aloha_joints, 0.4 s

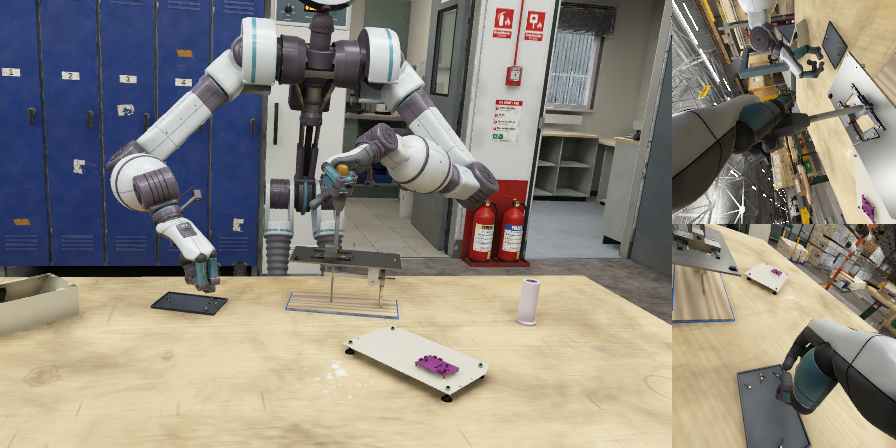R joints 32 45 -18 96 63 -62 -16, 669 -336 46, -6 11 -99, 85 52 0, 0, tips 24 46 133, 27 71 135, 9 55 93. L joints 48 35 -50 125 11 -47 -34, 674 -16 269, 91 2 -41, -6 99 -8, 0, tips 84 -118 98, 31 -40 85, 7 -41 73. Torso joints 518. Base. Camera 1966 -312 532, -95 20 -24, 19 98 6
[0.846, 0.615, -0.878, 2.185, 0.196, -0.813, -0.591, 0.00, 0.084, -0.118, 0.098, 0.031, -0.040, 0.085, 0.007, -0.041, 0.073, 0.561, 0.780, -0.308, 1.671, 1.105, -1.078, -0.273, 0.00, 0.024, 0.046, 0.133, 0.027, 0.071, 0.135, 0.009, 0.055, 0.093, 0.518, 0.000, 0.000, 0.000]

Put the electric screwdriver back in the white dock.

[0.845, 0.614, -0.877, 2.185, 0.197, -0.814, -0.589, 0.00, 0.083, -0.118, 0.098, 0.032, -0.041, 0.079, 0.008, -0.046, 0.069, 0.561, 0.780, -0.308, 1.671, 1.105, -1.078, -0.273, 0.00, 0.024, 0.046, 0.133, 0.027, 0.070, 0.135, 0.009, 0.055, 0.092, 0.518, 0.000, 0.000, 0.000]
